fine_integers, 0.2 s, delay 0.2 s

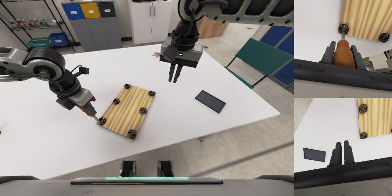R 401 -99 232, 0 0 -100, 34 94 0, 7. L 317 234 137, -1 1 -100, -40 -92 0, 37. Base. Head 0 52. Camera 115 0 478, 62 0 -79, 0 -100 0
40091,-9947,23240,-5498,-30923,-44,717,31712,23383,13716,-30726,6377,150,3657,0,0,0,-16,9080

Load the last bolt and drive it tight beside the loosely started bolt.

40132,-9934,23222,-5498,-30918,-38,858,31711,23395,13357,-30764,6387,111,2677,0,-1,0,-3,9060
